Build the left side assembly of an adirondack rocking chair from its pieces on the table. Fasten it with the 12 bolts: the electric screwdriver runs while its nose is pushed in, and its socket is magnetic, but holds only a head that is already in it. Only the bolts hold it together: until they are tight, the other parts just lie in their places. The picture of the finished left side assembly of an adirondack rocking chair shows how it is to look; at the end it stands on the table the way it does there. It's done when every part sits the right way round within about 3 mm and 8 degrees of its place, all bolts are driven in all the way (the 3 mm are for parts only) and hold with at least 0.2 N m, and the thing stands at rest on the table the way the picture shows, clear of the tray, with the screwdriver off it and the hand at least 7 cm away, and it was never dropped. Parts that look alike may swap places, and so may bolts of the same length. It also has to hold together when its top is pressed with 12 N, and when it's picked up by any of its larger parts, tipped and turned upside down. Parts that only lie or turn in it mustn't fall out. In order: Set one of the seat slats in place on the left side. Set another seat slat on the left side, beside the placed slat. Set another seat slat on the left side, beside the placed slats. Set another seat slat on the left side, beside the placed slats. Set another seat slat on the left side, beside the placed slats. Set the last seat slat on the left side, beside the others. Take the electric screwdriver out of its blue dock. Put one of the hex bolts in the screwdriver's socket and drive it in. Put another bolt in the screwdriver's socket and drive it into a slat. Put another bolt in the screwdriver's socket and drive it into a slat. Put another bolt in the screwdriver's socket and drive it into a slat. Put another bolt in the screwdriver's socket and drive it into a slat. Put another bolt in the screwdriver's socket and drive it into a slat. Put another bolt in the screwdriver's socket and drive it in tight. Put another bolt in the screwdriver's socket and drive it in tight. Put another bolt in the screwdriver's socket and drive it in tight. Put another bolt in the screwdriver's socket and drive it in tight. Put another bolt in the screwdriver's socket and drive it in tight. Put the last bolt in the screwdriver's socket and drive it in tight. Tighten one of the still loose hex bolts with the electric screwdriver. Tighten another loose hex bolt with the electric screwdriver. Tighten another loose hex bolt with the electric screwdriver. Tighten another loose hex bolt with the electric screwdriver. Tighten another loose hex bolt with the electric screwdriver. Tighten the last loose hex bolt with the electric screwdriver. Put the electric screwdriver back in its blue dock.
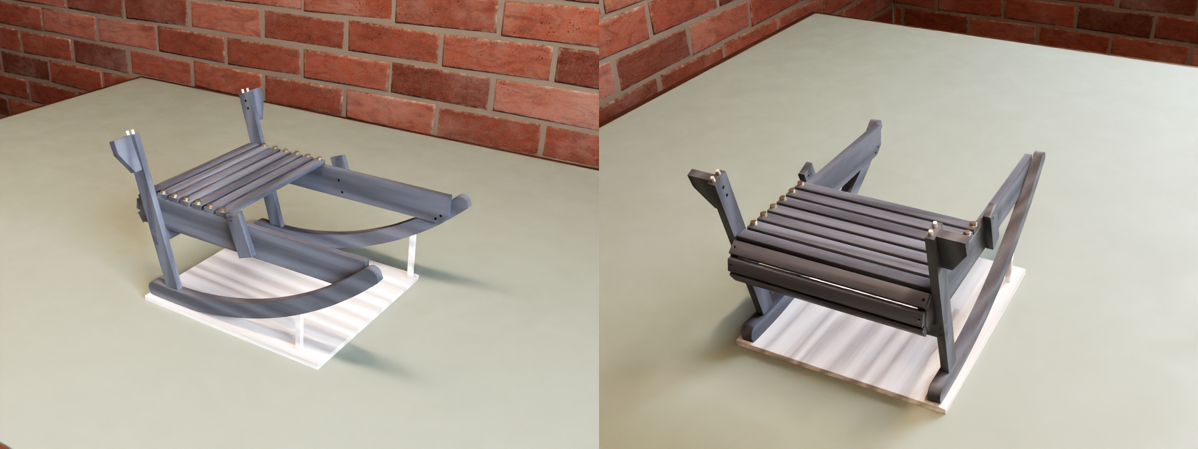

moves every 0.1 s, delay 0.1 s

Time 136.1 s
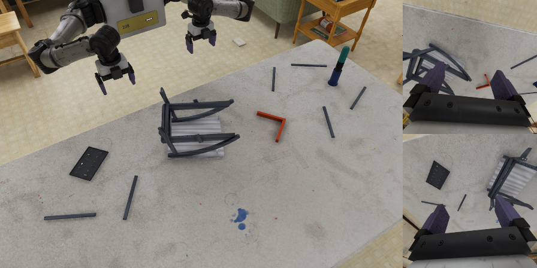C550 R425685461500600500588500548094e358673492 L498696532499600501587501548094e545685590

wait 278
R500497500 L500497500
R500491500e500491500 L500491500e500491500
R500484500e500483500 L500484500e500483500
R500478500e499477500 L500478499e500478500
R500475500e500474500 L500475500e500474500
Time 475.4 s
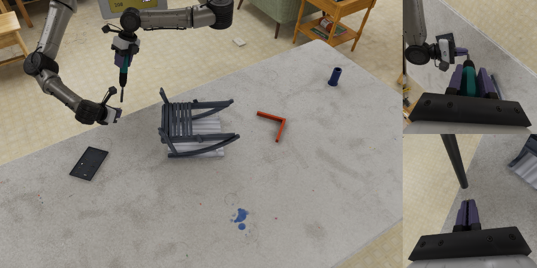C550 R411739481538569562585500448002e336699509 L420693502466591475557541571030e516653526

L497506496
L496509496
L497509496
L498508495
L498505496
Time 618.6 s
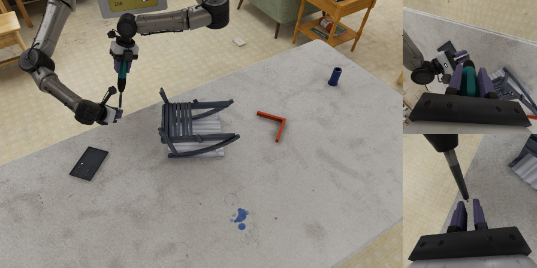C550 R410738480537569563586500449016e335693506 L419698501471593479582536545030e513650525

R488498485493492498500 L513489498502494499500
R486501483490487498500 L520490493503490499500
R485503482487481497497 L527491488505487499500
R485506482484477496500 L532492485507484499500
R486510484482476496497 L534492484507483498500
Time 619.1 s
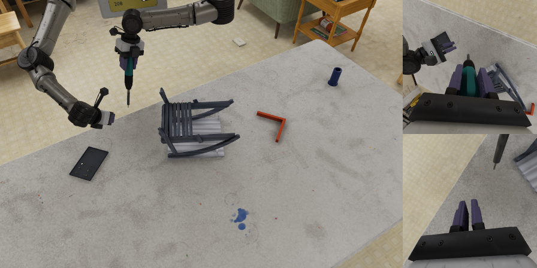C550 R403738472527577558594491469010e336689504 L428693498475595480575532558030e519648527

R485511485482476496500e496492497 L536492484507482499500
R485511485482476496504 L539491485508480499500e519492511
R487510484482476496500 L542490486508479499500
R489509485483477496500 L542489488508479500500
R488510485483477496500 L543488490509479501500
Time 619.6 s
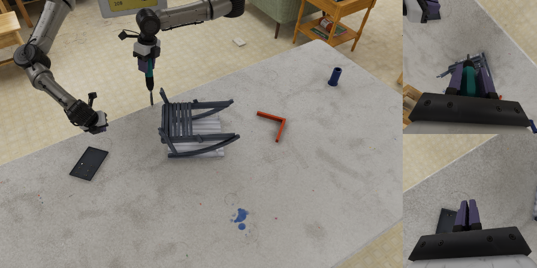C550 R395744462510593536595481524004e334685503 L451689489484598488546518587030e531644535

R487510484482475495500 L545487492509479501500
R487510483481474495500 L542489493508480501500
R488510483481475495500 L538494495508481501500
R489512485483477496500 L530500498506485501500
R490514488486481497500 L521504500504490501500
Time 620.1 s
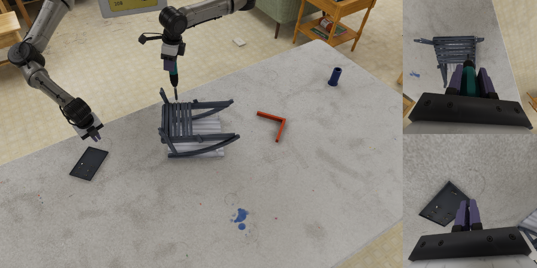C550 R388749453508599506571490570005e327685506 L473684485484599499510503599030e541643542

R493515491489485497500 L512506500503494501500
R495514492492489498500 L506507500
R496513494495494499500 L502505500500499500500
R498512497497497499500
R499508499
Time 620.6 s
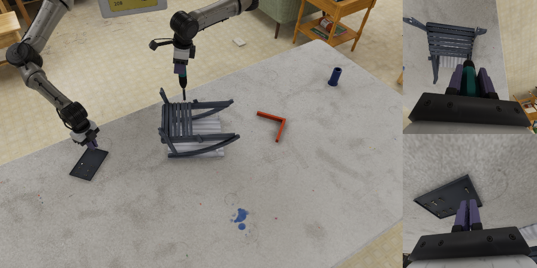C550 R385757449512599492554500584005e325688509 L478687485482598501502500600030e543645544

L500499499
L500499499
hold
R500500500
hold
hold
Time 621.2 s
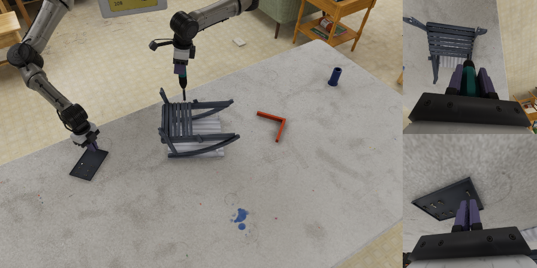C550 R385759449512599492553500585005e325689509 L478687485482598501502500600030e543645544

hold
hold
hold
hold
hold
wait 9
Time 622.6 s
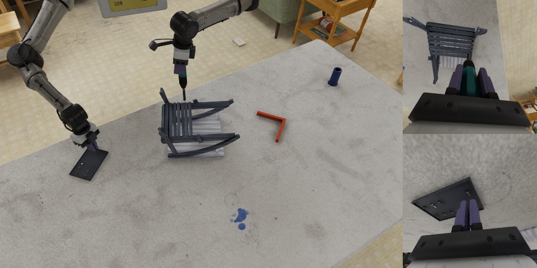C550 R385759449512599492553500585005e325689509 L478687485482598501502500600030e543645544

hold
R500501500 L500500501
R501503500500499500500 L501502502e501497501
R501507500500497500500 L502505504
R501510500500496500500 L502506506
R501511500500496500500 L501507507
R502509500 L500505505
